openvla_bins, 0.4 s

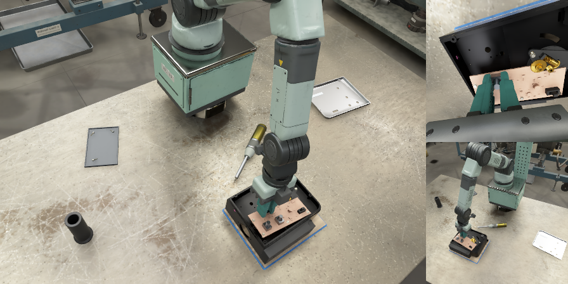R 135 171 814, -7 73 68, 87 -29 40, 15. Camera 829, 8 -60 -80

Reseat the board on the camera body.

128 128 128 128 128 128 0
